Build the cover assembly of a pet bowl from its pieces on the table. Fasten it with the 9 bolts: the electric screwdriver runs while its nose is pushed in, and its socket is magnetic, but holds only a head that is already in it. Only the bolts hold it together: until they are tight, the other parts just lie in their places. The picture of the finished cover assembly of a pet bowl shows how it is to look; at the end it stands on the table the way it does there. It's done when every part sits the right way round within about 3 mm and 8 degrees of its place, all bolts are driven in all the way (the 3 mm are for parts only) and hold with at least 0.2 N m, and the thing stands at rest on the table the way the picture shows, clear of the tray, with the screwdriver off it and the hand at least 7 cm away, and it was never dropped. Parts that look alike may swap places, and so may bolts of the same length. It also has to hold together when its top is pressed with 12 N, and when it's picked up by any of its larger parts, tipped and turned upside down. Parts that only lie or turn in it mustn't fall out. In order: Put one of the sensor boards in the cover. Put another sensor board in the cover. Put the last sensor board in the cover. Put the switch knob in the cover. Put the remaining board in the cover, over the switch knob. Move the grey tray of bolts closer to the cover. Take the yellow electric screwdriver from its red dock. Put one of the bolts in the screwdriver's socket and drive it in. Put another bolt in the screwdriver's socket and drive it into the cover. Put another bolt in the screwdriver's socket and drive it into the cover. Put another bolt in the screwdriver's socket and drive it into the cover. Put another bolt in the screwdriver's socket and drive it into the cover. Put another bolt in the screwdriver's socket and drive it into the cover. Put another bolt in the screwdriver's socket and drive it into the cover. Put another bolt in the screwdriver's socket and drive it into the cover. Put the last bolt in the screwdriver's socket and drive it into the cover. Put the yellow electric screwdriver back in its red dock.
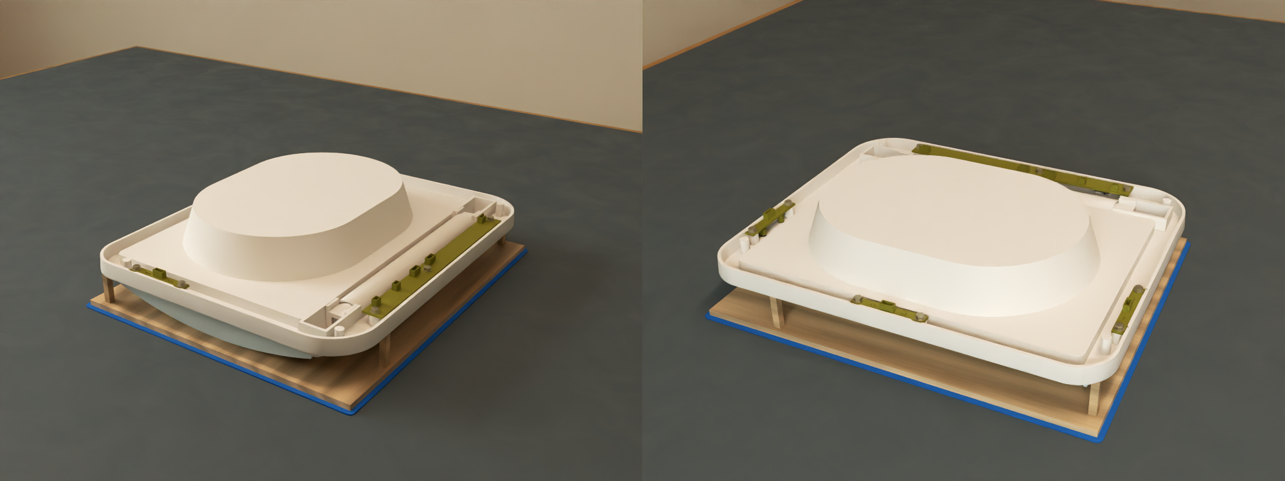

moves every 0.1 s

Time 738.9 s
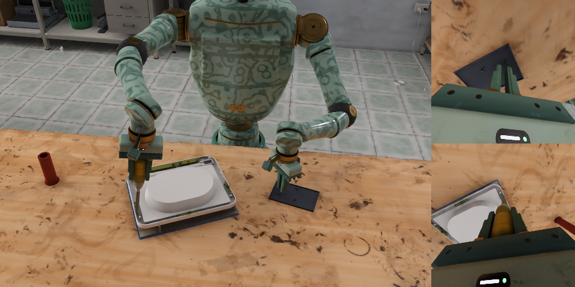C537 R450686460485599495402484486033e440625532 L557726492500600499455501589010e610685540

hold
R500500501
hold
R500498501
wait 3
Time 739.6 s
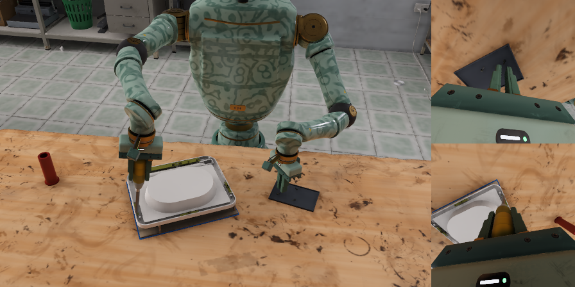C537 R450686460485599495402484486033e440625532 L557726492500600499455501589010e610685540

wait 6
R501499501
hold
R501499501
R501499501
hold
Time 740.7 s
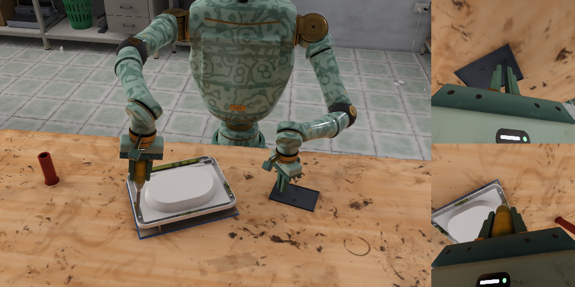C537 R450686460485599495402484486033e440626532 L557726492500600499455501589010e610685540

R501498501
R502498502
hold
hold
